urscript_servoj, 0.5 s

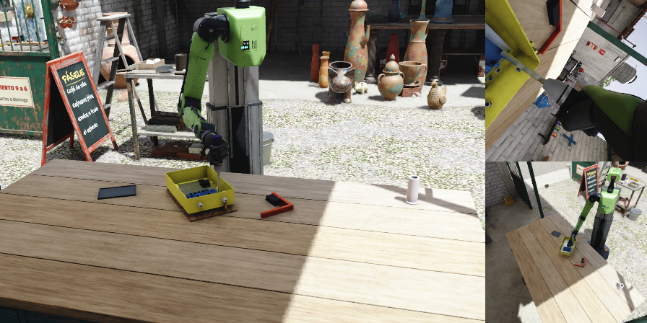R joints 2 19 89 -7 -72, 607 -332 965, 77 -63 -7, 63 77 -7, 0, tips 36 66 102, 20 36 71, 6 34 70, -9 30 65. Torso joints 801. Base. Camera 2177 -756 1590, -88 30 -37, 34 94 -3
servoj([0.0291, 0.3265, 1.5600, -0.1223, -1.2581])
rq_move(255)
set_thumb([0.036, 0.066, 0.102])
set_index([0.020, 0.036, 0.071])
set_middle([0.006, 0.034, 0.070])
set_ring([-0.009, 0.030, 0.065])
set_torso([0.801])
set_base([0.000, 0.000, 0.0000])

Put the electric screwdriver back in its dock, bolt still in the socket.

servoj([0.0282, 0.3263, 1.5589, -0.1234, -1.2579])
set_thumb([0.034, 0.074, 0.097])
set_index([0.021, 0.045, 0.053])
set_middle([0.006, 0.043, 0.057])
set_ring([-0.010, 0.042, 0.056])
set_base([0.000, 0.000, -0.0003])
